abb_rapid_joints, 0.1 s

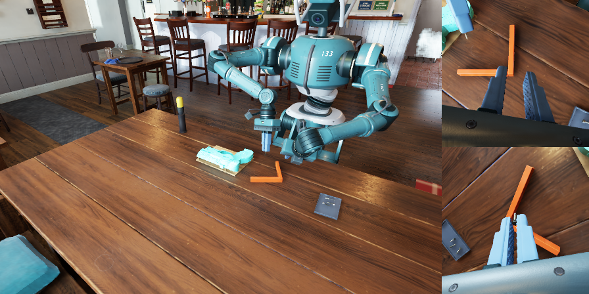R joints 94 26 -110 112 -117 60 118, 447 -27 896, 34 20 -92, -32 -89 -31, 6. L joints 71 21 -72 55 -69 104 56, 484 97 919, -55 -42 -72, -41 89 -21, 22. Torso joints 400. Base. Camera 1279 373 1443, -69 -52 -51, -59 80 -3
T_ROB_R: MoveAbsJ [93.5,26.4,-110.5,112.3,-116.7,59.5,117.7], vmax, fine, tool0;
T_ROB_R: g_MoveTo 6.0;
T_ROB_L: MoveAbsJ [70.9,21.0,-71.6,54.5,-69.2,103.9,55.8], vmax, fine, tool0;
T_ROB_L: g_MoveTo 21.7;
Set_torso [399.6];
Set_base [0.0,0.0,0.0];

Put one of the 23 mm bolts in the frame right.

T_ROB_R: MoveAbsJ [96.1,30.2,-112.2,107.7,-102.8,60.7,103.0], vmax, fine, tool0;
T_ROB_R: g_MoveTo 0.4;
T_ROB_L: MoveAbsJ [70.2,24.7,-71.2,60.8,-72.1,102.1,49.4], vmax, fine, tool0;
Set_torso [392.1];
Set_base [0.0,-0.1,0.0];
